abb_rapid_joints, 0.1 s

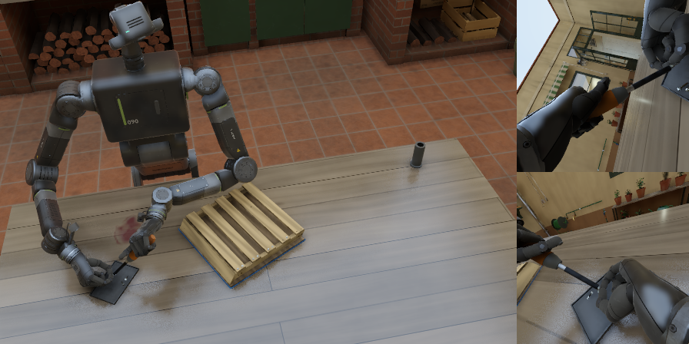R joints 2 34 -15 93 83 -38 8, 441 -176 28, 1 82 -58, 100 -2 0, 0, tips 18 41 106, 20 53 108, 7 45 63, -10 43 56, -22 42 51. L joints 30 16 -68 102 -44 -51 38, 492 -53 127, 83 9 -55, -44 70 -56, 0, tips 66 -96 78, 22 -30 71, 6 -28 60, -11 -27 53, -28 -39 68. Torso joints 323. Base. Camera 1530 158 1415, -72 11 -68, 18 98 -4
T_ROB_R: MoveAbsJ [2.1,34.2,-14.8,93.3,83.1,-38.3,7.9], vmax, fine, tool0;
T_ROB_R: g_MoveTo 0.0;
T_ROB_R: Set_thumb [18.3,41.1,106.0];
T_ROB_R: Set_index [19.7,53.2,107.7];
T_ROB_R: Set_middle [6.6,45.1,63.2];
T_ROB_R: Set_ring [-9.9,42.8,56.2];
T_ROB_R: Set_little [-22.2,41.6,51.1];
T_ROB_L: MoveAbsJ [29.5,16.1,-68.5,101.7,-44.2,-50.6,37.6], vmax, fine, tool0;
T_ROB_L: g_MoveTo 0.0;
T_ROB_L: Set_thumb [65.7,-95.7,78.5];
T_ROB_L: Set_index [21.6,-30.1,71.3];
T_ROB_L: Set_middle [5.8,-28.3,60.2];
T_ROB_L: Set_ring [-11.0,-26.8,53.5];
T_ROB_L: Set_little [-27.7,-38.7,68.2];
Set_torso [323.5];
Set_base [0.0,0.0,0.0];

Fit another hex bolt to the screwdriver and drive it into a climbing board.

T_ROB_R: Set_thumb [19.0,46.1,102.8];
T_ROB_R: Set_index [20.4,47.7,104.5];
T_ROB_R: Set_middle [6.6,45.1,63.1];
T_ROB_R: Set_ring [-10.0,43.0,56.7];
T_ROB_R: Set_little [-21.7,41.8,51.8];
T_ROB_L: MoveAbsJ [29.5,16.0,-68.5,102.0,-43.8,-50.8,37.4], vmax, fine, tool0;
T_ROB_L: Set_thumb [64.3,-95.4,80.1];
T_ROB_L: Set_index [21.8,-29.4,67.3];
T_ROB_L: Set_middle [5.6,-30.7,58.9];
T_ROB_L: Set_ring [-11.1,-27.9,50.6];
T_ROB_L: Set_little [-27.8,-39.6,67.4];
